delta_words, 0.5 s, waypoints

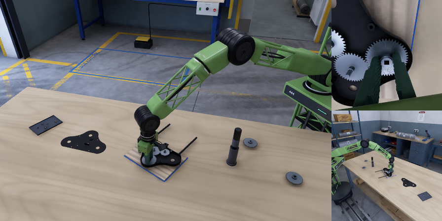R -76 906 862, 0 100 0, -40 0 -92, 21. Base. Camera 923, 0 59 81, 100 0 0

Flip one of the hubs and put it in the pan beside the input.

R down 2 tipaway 0 open 15 B500500500
